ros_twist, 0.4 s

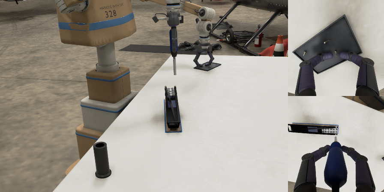R 480 -155 238, 1 -4 -100, -45 89 -4, 26, tips 0 -22 146, 0 21 146. L 432 364 1, 0 0 -100, -69 -72 0, 13, tips 0 15 129, 0 -14 130. Base. Camera 1042 -1380 558, -47 80 -37, 87 49 -6

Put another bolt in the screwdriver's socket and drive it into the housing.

right_twist: {linear: {x: 0.000, y: 0.000, z: 0.000}, angular: {x: 0.00, y: 0.00, z: 0.00}}
right_gripper: {position: 0.011}
right_thumb: {thumb_x: 0.000, thumb_y: 0.000, thumb_z: 0.000}
right_index: {index_x: 0.000, index_y: 0.000, index_z: 0.000}
left_twist: {linear: {x: 0.000, y: 0.000, z: 0.000}, angular: {x: 0.00, y: 0.00, z: 0.00}}
left_gripper: {position: 0.009}
left_thumb: {thumb_x: 0.000, thumb_y: -0.004, thumb_z: -0.001}
left_index: {index_x: 0.000, index_y: 0.008, index_z: -0.001}
cmd_vel: {linear: {x: 0.000, y: 0.000}, angular: {z: 0.000}}
